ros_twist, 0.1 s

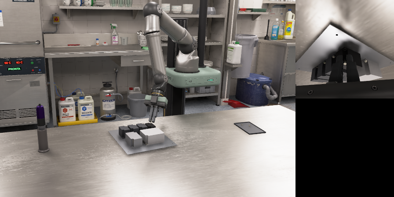R 403 -361 53, 46 -37 -81, 63 78 0, 6. Base. Camera 1750 -854 595, -90 31 -29, 32 95 2

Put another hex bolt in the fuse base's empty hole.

twist: {linear: {x: 0.012, y: -0.008, z: -0.066}, angular: {x: 0.00, y: 0.00, z: 0.00}}
gripper: {position: 0.000}
cmd_vel: {linear: {x: 0.000, y: 0.000}, angular: {z: 0.00}}
